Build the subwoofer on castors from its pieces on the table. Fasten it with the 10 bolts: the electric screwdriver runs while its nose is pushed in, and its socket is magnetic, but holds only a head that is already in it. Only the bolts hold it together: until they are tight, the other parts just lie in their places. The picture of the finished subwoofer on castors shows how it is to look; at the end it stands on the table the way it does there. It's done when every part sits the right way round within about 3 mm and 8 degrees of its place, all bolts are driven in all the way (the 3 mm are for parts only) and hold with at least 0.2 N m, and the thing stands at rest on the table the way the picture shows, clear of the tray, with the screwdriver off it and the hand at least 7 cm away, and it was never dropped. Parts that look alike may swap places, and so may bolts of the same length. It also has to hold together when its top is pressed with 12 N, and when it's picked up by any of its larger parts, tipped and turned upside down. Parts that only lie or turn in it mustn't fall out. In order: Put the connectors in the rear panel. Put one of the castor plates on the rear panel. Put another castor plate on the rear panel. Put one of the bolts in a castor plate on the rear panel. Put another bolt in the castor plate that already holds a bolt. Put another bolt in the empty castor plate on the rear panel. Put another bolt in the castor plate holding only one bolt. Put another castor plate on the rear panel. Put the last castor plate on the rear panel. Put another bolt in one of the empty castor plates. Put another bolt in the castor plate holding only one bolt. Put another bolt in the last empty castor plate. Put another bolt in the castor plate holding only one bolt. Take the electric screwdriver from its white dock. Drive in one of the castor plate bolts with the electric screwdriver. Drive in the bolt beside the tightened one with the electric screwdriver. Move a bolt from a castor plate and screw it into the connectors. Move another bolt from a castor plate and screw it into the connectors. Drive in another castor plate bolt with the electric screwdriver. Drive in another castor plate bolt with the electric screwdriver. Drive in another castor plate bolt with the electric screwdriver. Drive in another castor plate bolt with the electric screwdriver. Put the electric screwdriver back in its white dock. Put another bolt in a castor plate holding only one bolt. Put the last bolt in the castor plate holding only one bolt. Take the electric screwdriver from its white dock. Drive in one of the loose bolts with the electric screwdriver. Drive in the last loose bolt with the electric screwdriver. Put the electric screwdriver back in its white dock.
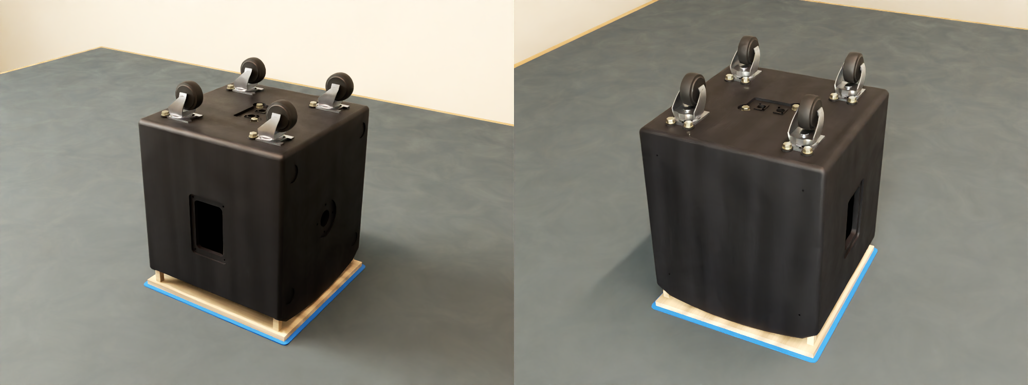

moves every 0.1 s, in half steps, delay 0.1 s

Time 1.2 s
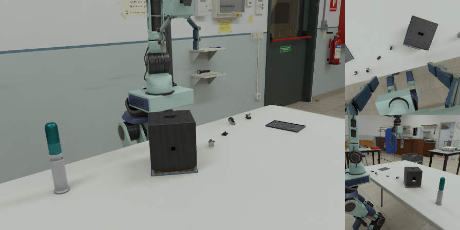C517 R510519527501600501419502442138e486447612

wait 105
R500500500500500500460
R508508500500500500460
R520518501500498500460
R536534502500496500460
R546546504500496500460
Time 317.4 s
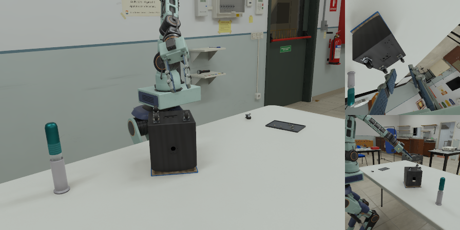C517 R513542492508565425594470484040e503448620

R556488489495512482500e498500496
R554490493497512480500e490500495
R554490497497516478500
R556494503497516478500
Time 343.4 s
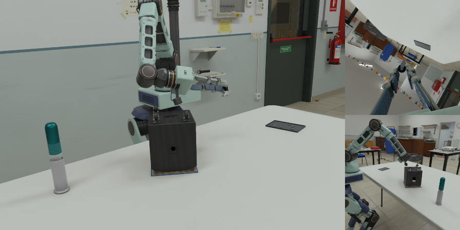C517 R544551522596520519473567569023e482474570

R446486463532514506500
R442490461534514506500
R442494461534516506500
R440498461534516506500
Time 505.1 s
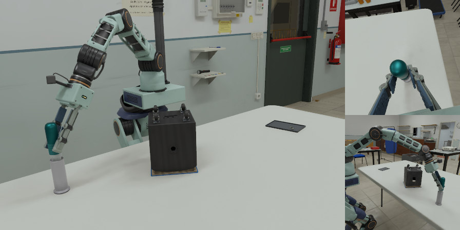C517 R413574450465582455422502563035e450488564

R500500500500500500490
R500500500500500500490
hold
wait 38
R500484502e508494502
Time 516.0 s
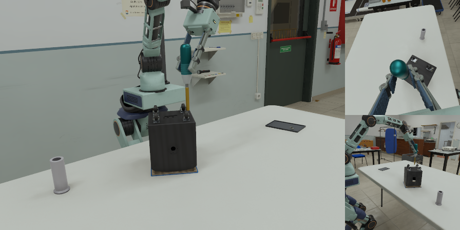C517 R512526481465582455422502563035e489465585

R502506494
R502506498
R500506502
R500506502
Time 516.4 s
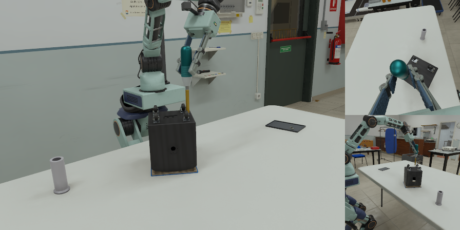C517 R512528479465582455422501563035e490466583

R498506502
R500506502
R500504500
R500502500
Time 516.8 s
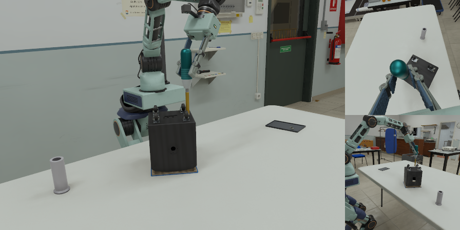C517 R512530479465582455422501563035e489466583

R500502500
R500502502
hold
R500500502
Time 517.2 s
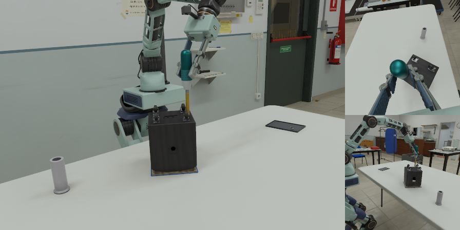C517 R512530479465582455422501563035e489466583

hold
R500502500
hold
R500498500
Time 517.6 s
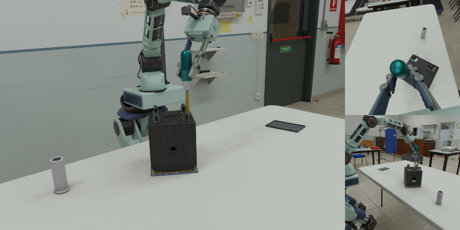C517 R512531479465582455422501563035e489466583

hold
R500498502
hold
hold
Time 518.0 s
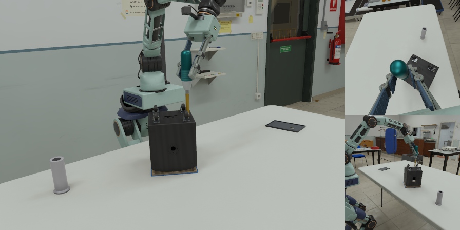C517 R512531479465582455422501563035e489466583

hold
hold
hold
hold
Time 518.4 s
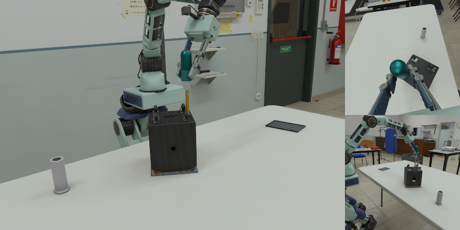C517 R512531480465582455422501563035e489466583

hold
hold
R502498504
R500500504
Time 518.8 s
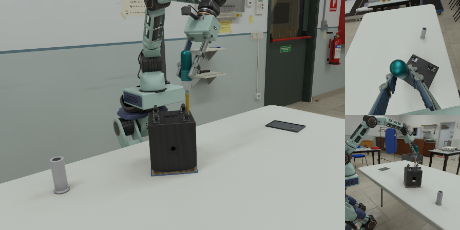C517 R512531480465582455422501563035e489466583

R498500502
R496500500
R496500498
R498500498
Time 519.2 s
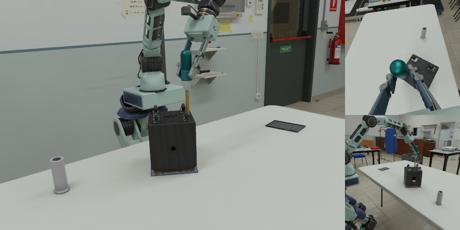C517 R512531480465582455422502563035e489466584

R500498498
R502498500
R504498500
R506498500
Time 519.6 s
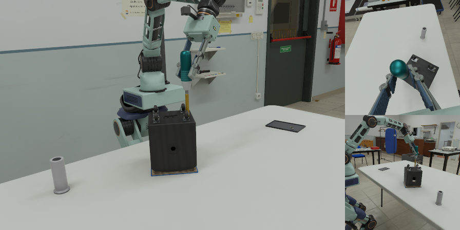C517 R512531479465582455422501563035e489466583

R506498500
hold
R502498504
R500498504
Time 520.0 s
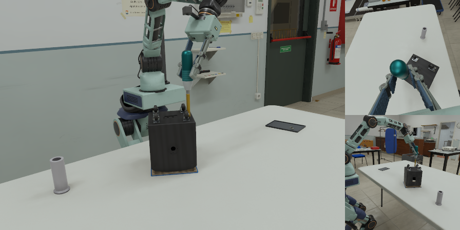C517 R513531479464582455422501563035e490466583

R496498504
R496498502
R496498498
hold
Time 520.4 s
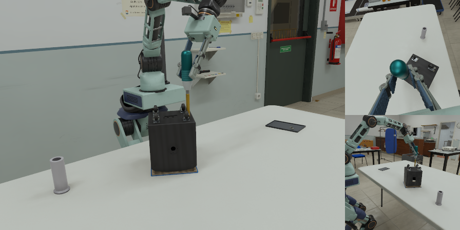C517 R513531480465582455422501563035e489466583

R502500498
R502500498
hold
R502502500
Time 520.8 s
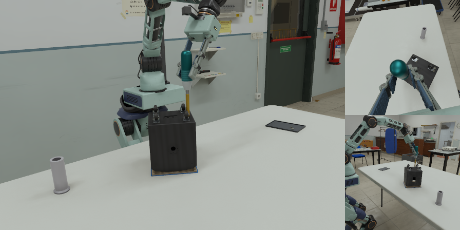C517 R513531479464582456422500563035e490467582

R500502500
R500502500
hold
R500504500
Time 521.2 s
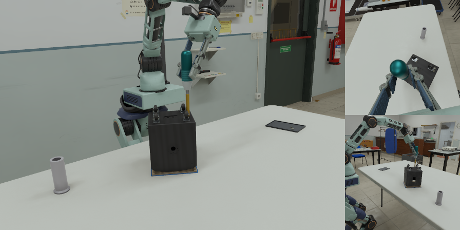C517 R512531479464582455422501563035e490466583

hold
hold
hold
hold
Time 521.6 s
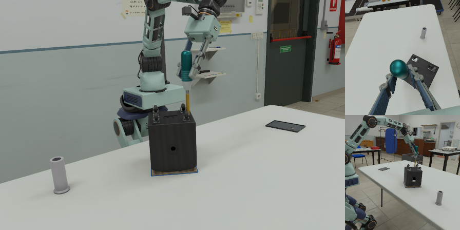C517 R512531480464582455422501563035e489466583

hold
hold
hold
hold
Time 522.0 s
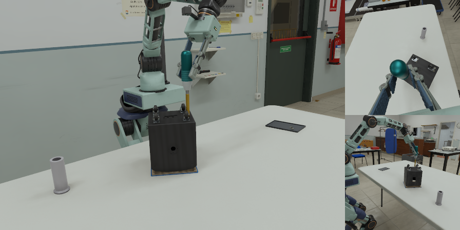C517 R512531480464582455422501563035e489466583

R500500502
R500498504
R502498502
R504498500
